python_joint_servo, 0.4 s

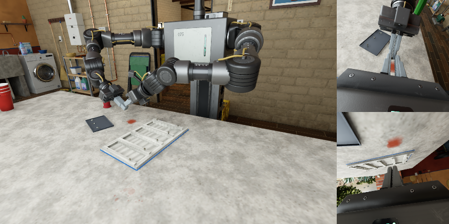R joints 96 49 -125 106 -11 25 -116, 501 -158 82, 0 82 -57, -100 0 0, 2. L joints 74 15 -85 96 -38 -1 72, 500 -130 109, 0 -83 -56, -100 0 0, 11. Torso joints 643. Base. Camera 1031 457 388, -75 -52 -40, -56 83 -3
right.servo_j([1.667, 0.850, -2.189, 1.848, -0.193, 0.439, -2.020])
right.gripper.move(0.002)
left.servo_j([1.291, 0.263, -1.482, 1.669, -0.663, -0.014, 1.258])
left.gripper.move(0.011)
torso.move(0.643)
base.move(0.000, 0.000, 0.000)

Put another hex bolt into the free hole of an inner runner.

right.gripper.move(0.000)
left.servo_j([1.276, 0.244, -1.486, 1.642, -0.649, -0.014, 1.240])
